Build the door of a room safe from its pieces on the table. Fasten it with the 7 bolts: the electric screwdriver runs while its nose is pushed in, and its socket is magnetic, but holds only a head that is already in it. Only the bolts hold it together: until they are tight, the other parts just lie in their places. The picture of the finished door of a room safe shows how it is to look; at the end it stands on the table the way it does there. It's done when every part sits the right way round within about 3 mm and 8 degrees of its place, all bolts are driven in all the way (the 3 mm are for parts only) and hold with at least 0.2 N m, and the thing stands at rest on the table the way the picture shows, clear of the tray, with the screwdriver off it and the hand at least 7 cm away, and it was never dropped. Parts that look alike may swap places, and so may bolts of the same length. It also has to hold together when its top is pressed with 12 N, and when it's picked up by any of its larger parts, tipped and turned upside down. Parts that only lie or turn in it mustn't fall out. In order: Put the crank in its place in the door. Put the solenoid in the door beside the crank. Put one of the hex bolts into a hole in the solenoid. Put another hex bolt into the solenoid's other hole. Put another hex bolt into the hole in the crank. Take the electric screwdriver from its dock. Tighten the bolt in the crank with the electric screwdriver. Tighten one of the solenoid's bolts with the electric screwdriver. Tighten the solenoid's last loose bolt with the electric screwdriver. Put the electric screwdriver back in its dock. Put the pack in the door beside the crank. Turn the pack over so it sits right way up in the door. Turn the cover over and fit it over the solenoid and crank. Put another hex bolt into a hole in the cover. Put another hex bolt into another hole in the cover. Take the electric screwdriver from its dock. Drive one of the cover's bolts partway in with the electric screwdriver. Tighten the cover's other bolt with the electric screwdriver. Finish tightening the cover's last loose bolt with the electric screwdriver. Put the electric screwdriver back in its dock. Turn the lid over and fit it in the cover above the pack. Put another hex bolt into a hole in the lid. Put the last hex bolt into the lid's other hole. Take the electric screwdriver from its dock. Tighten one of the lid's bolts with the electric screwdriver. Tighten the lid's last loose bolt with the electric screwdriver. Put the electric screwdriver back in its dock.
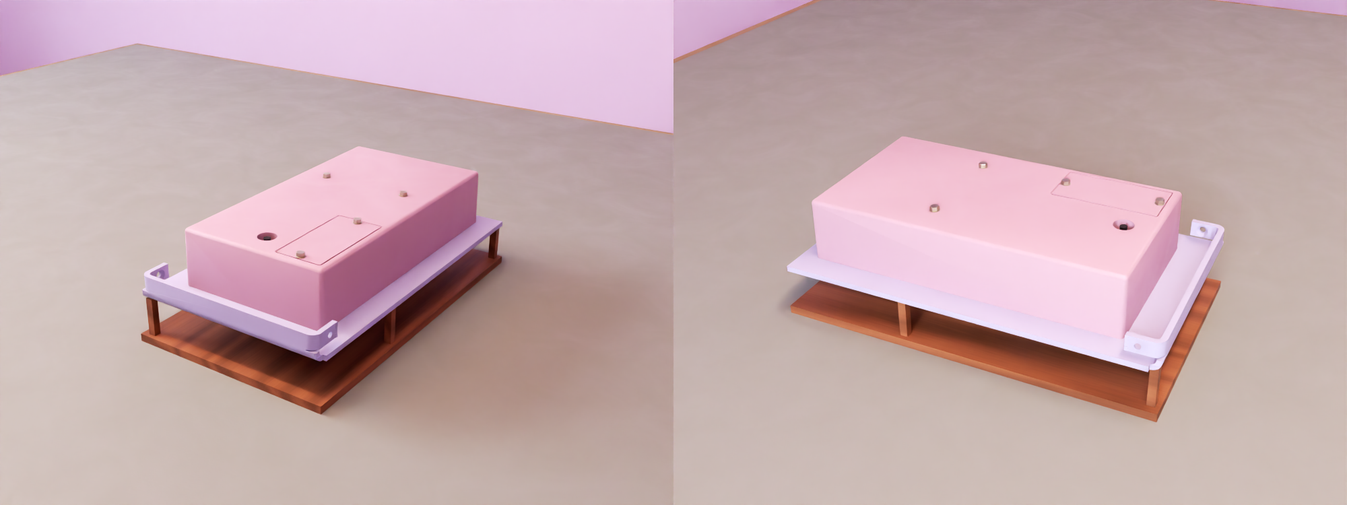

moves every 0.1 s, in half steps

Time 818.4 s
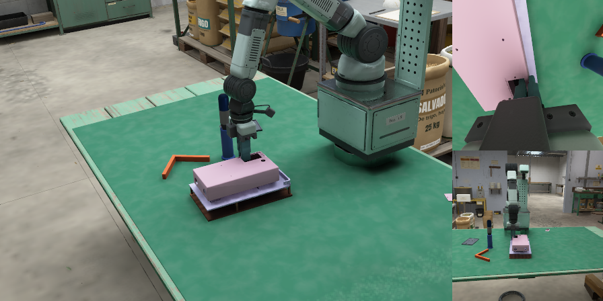C528 R500689603500600501461499592008e530556620

hold
R500500500
hold
Re504500489
hold
hold
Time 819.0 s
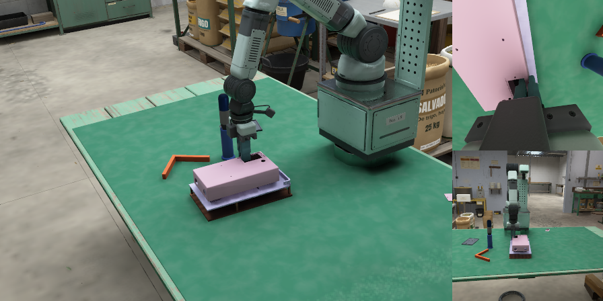C528 R500689603500600501461499592008e531556618

hold
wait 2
R500502500
R500506500
R500510500
R500510500
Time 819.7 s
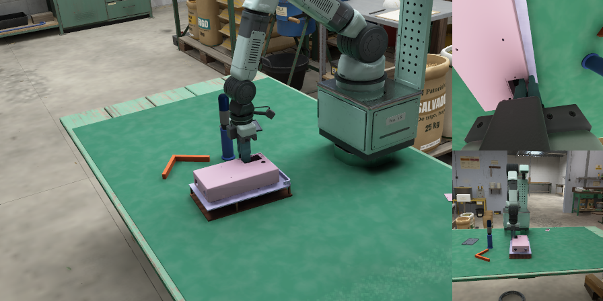C528 R500690603500600501461499592008e530557618

R500508500498502500500
R500506502
R500504502
R500502500500500500500
hold
